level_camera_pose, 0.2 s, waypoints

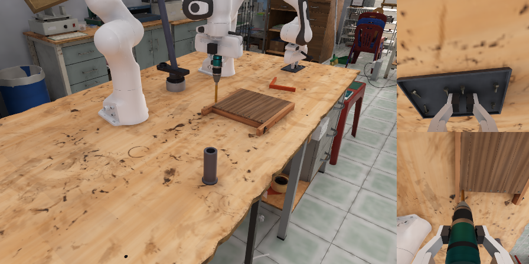R 77 339 1139, 0 100 -1, 81 0 -59, 35. L 586 541 1741, 0 100 0, -74 0 -68, 10. Camera 560, 0 50 87, 100 0 0
R519585535500600499581500441035 L647635685500600500426500432010

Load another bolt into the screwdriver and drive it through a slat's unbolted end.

R519586535500600499581499441000 L647636685500600500427500432010
